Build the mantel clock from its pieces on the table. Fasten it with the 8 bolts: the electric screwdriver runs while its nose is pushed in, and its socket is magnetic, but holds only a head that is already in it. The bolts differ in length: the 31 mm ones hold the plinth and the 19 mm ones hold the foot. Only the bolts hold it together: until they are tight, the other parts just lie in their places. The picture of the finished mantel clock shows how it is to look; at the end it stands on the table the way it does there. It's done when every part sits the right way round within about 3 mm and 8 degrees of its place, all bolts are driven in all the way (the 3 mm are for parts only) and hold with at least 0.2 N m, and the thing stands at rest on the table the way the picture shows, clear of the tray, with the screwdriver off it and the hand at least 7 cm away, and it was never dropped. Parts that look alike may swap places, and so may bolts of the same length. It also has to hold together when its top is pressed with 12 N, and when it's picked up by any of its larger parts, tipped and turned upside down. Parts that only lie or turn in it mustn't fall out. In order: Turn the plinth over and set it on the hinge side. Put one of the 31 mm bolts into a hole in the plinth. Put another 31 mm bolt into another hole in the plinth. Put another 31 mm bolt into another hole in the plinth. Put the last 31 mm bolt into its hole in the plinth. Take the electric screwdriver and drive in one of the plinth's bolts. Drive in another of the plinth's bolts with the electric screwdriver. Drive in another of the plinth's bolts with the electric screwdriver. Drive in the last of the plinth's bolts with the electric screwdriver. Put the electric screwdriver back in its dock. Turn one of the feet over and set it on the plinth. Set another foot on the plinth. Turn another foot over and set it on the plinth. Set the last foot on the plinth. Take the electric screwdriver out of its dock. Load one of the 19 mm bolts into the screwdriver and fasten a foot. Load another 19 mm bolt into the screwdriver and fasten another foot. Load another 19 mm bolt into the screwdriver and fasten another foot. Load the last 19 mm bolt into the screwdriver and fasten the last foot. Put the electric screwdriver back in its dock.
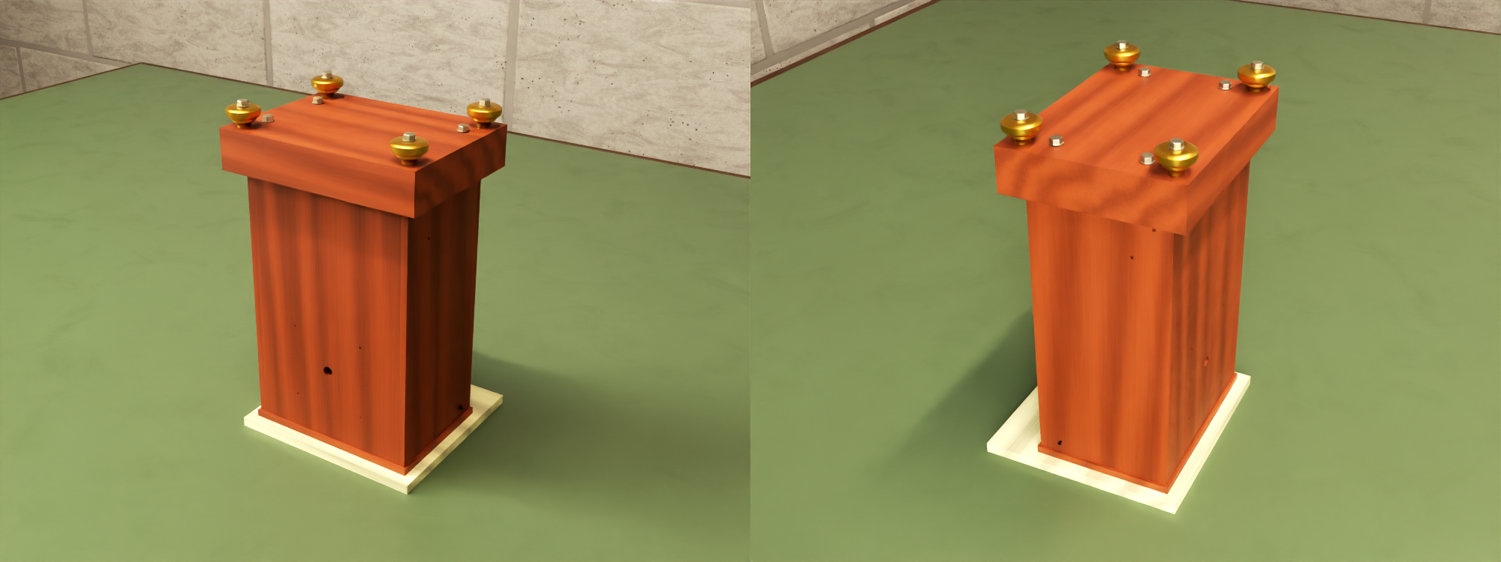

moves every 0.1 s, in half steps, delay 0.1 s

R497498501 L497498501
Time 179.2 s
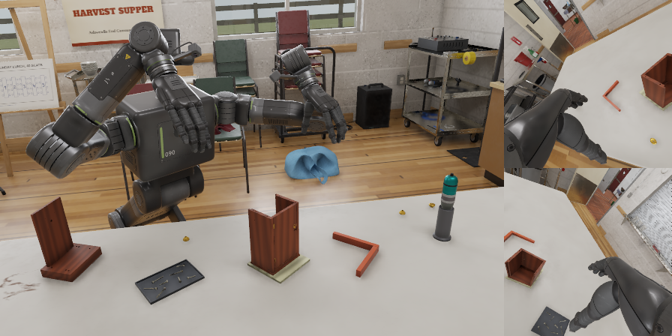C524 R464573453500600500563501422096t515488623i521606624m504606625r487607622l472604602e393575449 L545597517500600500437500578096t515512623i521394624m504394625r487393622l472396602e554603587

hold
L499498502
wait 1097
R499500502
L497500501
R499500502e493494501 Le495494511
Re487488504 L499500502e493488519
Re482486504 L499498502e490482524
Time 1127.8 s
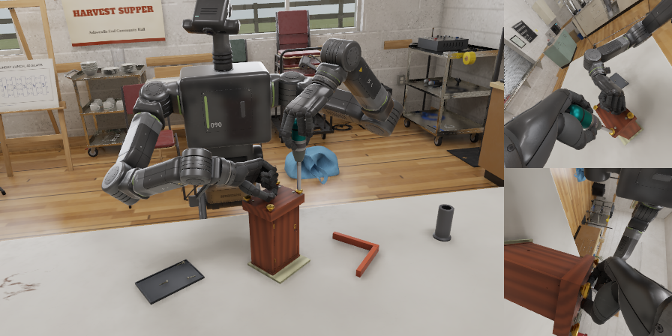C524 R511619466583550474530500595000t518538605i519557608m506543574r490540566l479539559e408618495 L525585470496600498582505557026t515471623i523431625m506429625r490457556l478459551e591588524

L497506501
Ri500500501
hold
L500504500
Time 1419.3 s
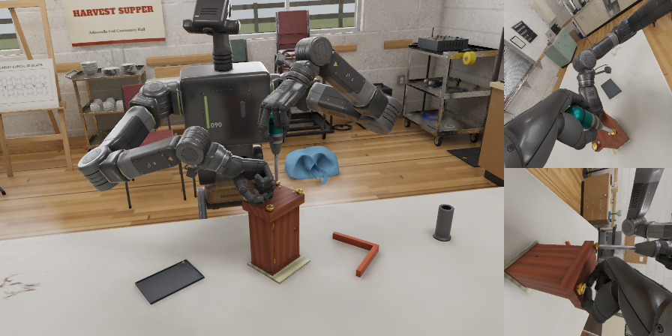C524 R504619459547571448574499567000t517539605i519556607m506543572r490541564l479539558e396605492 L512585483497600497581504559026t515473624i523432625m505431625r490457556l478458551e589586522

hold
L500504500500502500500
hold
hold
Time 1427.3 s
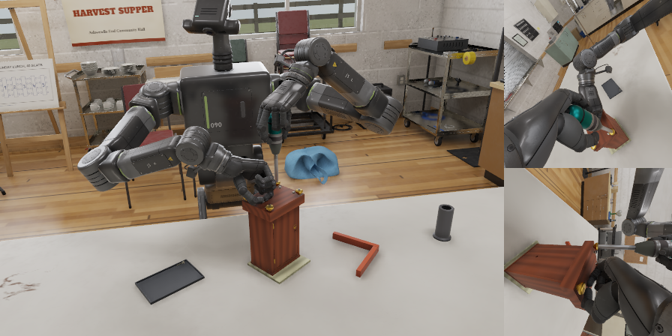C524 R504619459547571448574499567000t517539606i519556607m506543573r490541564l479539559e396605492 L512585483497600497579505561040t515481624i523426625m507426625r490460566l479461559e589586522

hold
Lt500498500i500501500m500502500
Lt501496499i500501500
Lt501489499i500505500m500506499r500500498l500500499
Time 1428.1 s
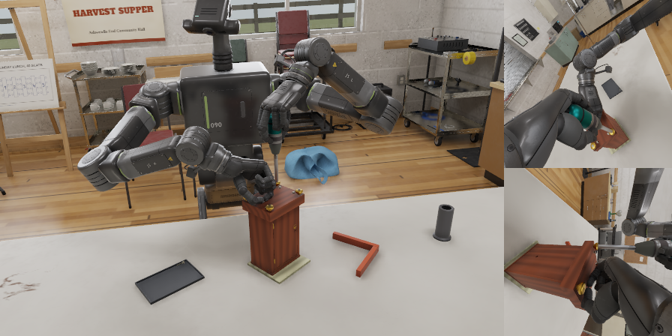C524 R504619459547571448574499567000t517539606i519556607m506543573r490541564l479539559e396605492 L512585483497600497579505561028t516472623i524430625m506429625r490460563l479461556e589586522

Lt501478493i499510498m500513496l500499498
Lt501477492i499510497r500500497l500500498
Lt502474491i499513497m500516495l500500498
Lr500499497l500500498
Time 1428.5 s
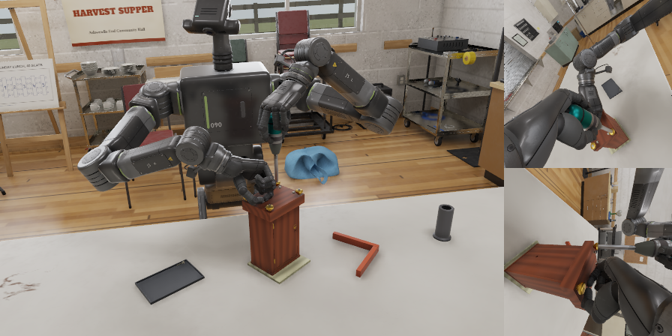C524 R504619459547571448574499567000t517539606i519556607m506543573r490541564l479539559e396605492 L512585483497600497579505561026t516472623i524431625m506430625r490460560l479460554e589586522

hold
Lr500499498l500499499
Lt502473490r500499499
Lr500499499l500499499
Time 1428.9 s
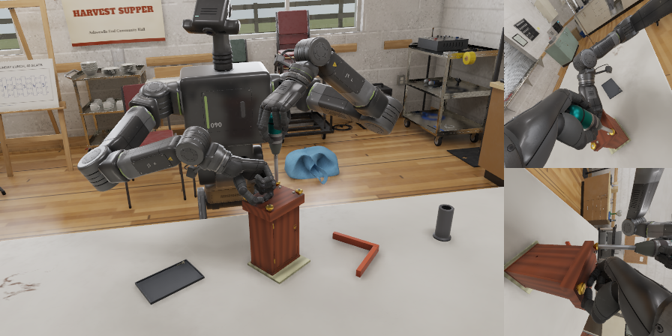C524 R504619459547571448574499567000t517539606i519556607m506543573r490541564l479539559e396605492 L512585483497600497579505561026t516472624i524432625m506430625r490459557l479459552e589586522

Lr500499499l500499499
Lr500499499
Lr500499499
hold
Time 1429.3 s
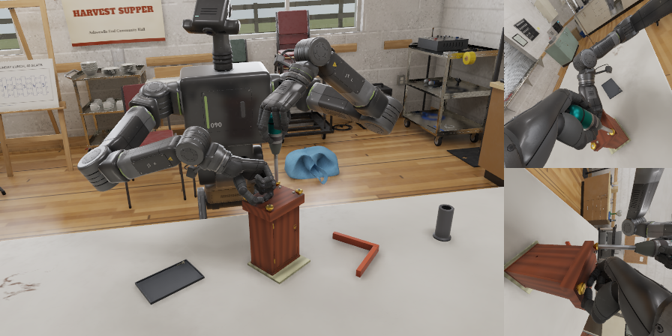C524 R504619459547571448574499567000t517539606i519556607m506543573r490541564l479539559e396605492 L512585483497600497579505561026t516472624i524432625m506430625r490458556l479459551e589586522

hold
hold
hold
hold
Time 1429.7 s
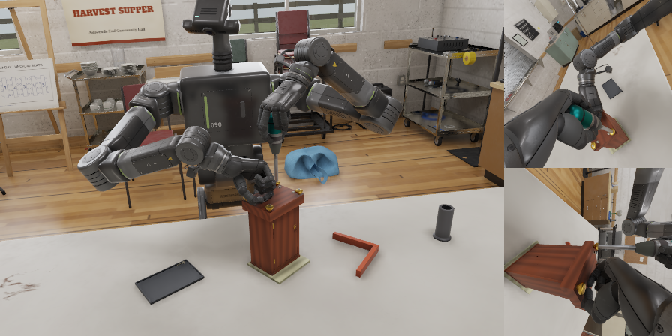C524 R504619459547571448574499567000t517539606i519556607m506543573r490541564l479539559e396605492 L512585483497600497579505561026t516472624i524432625m506430625r490457556l479458551e589586522

hold
hold
hold
hold
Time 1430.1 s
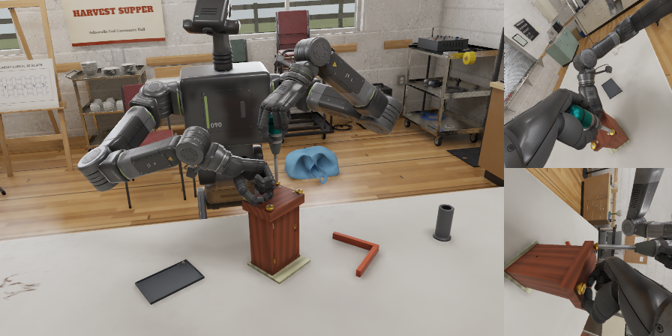C524 R504619459547571448574499567000t517539606i519556607m506543573r490541564l479539559e396605492 L512585483497600497579505561026t516472624i524432625m506430625r490457556l479458551e589586522

hold
hold
hold
hold
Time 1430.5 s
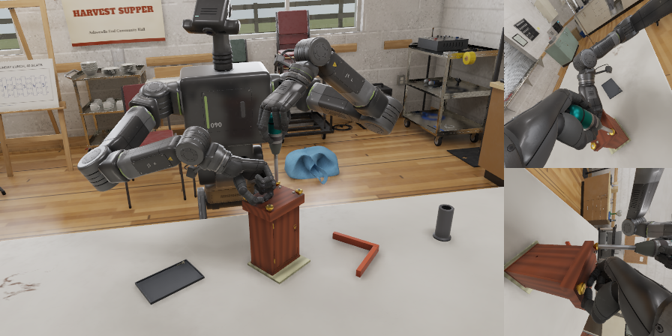C524 R504619459547571448574499567000t517539606i519556607m506543573r490541564l479539559e396605492 L512585483497600497579505561026t516472624i524432625m506430625r490457556l479458551e589586522

hold
Li498512496
hold
hold
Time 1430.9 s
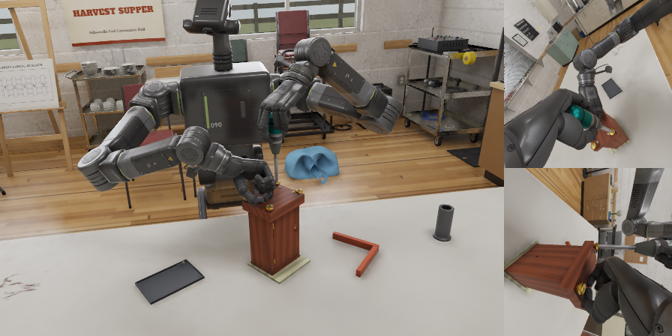C524 R504619459547571448574499567000t517539606i519556607m506543573r490541564l479539559e396605492 L512585483497600497579505561026t516472624i524432625m506430625r490457556l479458551e589586522

hold
hold
hold
hold
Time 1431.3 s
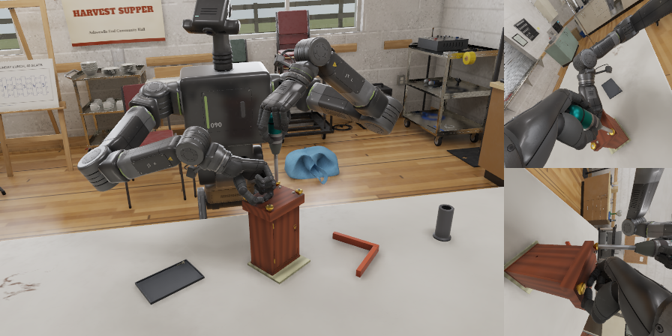C524 R504619459547571448574499567000t517539606i519556607m506543573r490541564l479539559e396605492 L512585483497600497579505561026t516472624i524432625m506430625r490457556l479458551e589586522

hold
hold
hold
hold
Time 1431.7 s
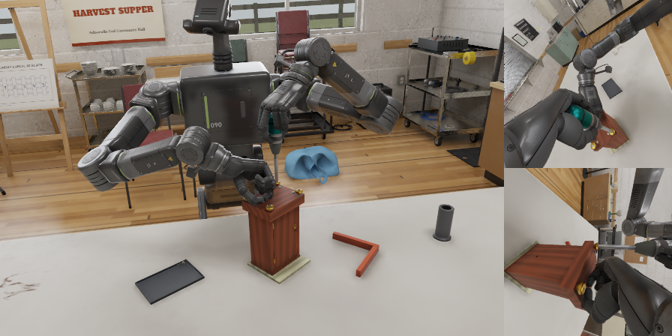C524 R504619459547571448574499567000t517539606i519556607m506543573r490541564l479539559e396605492 L512585483497600497579505561026t516472624i524432625m506430625r490457556l479458551e589586522

hold
hold
hold
hold
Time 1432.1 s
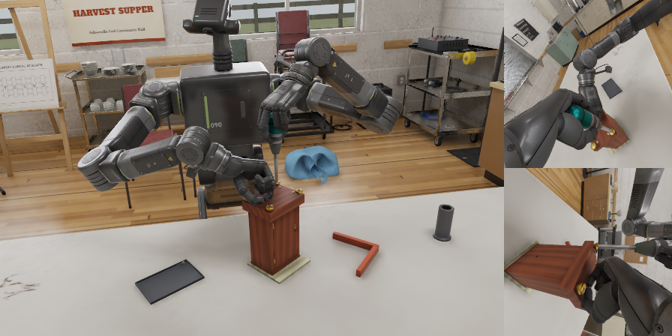C524 R504619459547571448574499567000t517539606i519556607m506543573r490541564l479539559e396605492 L512585483497600497579505561026t516472624i524432625m506430625r490457556l479458551e589586522

hold
hold
hold
hold
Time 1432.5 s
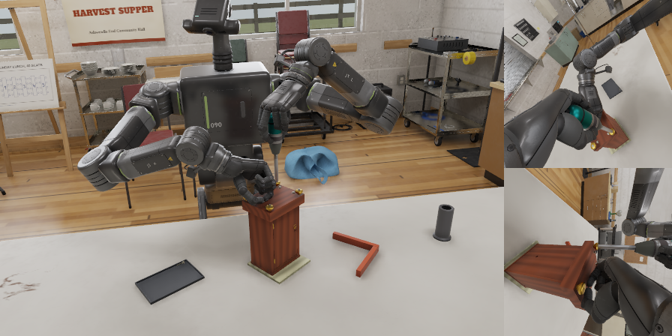C524 R504619459547571448574499567000t517539606i519556607m506543573r490541564l479539559e396605492 L512585483497600497579505561026t516472624i524432625m506430625r490457556l479458551e589586522

hold
hold
hold
hold
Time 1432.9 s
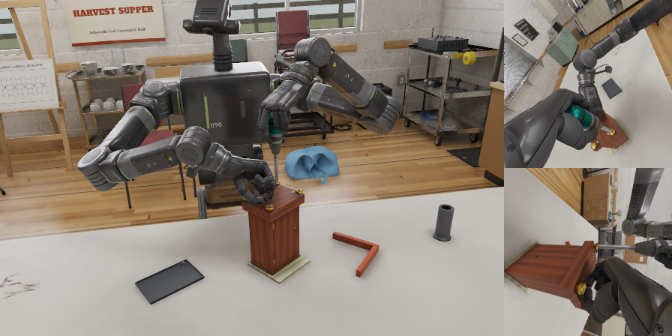C524 R504619459547571448574499567000t517539606i519556607m506543573r490541564l479539559e396605492 L512585483497600497579505561026t516472624i524432625m506430625r490457556l479458551e589586522

hold
hold
hold
hold
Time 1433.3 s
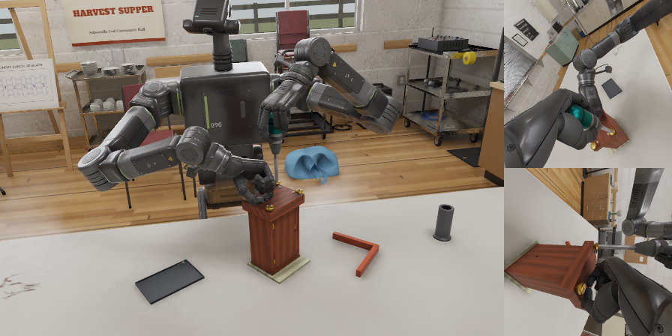C524 R504619459547571448574499567000t517539606i519556607m506543573r490541564l479539559e396605492 L512585483497600497579505561026t516472624i524432625m506430625r490457556l479458551e589586522

hold
hold
hold
Lt501473491
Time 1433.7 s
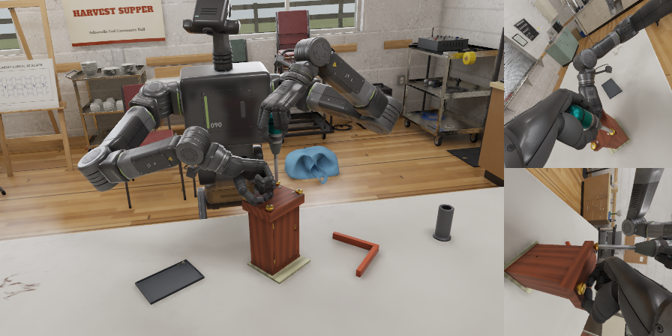C524 R504619459547571448574499567000t517539606i519556607m506543573r490541564l479539559e396605492 L512585483497600497579505561026t516472624i524432625m506430625r490457556l479458551e589586522

hold
Lt501473490
hold
hold
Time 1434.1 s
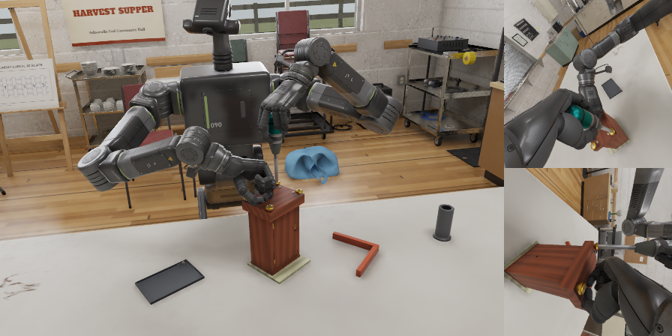C524 R504619459547571448574499567000t517539606i519556607m506543573r490541564l479539559e396605492 L512585483497600497579504561026t515472624i524432625m506430625r490457556l479458551e589586522

hold
hold
hold
hold
